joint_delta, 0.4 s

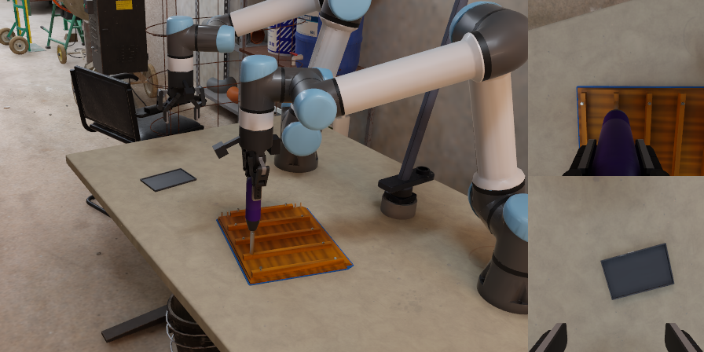R joints -34 -14 124 111 90 66, 441 -509 961, 0 0 -100, 99 -17 0, 84. L joints 30 17 91 108 90 15, 510 7 967, 0 0 -100, -26 -97 0, 36. Camera 1157 989 1547, -51 -75 -43, -83 55 4

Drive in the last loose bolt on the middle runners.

L500502504505500500490
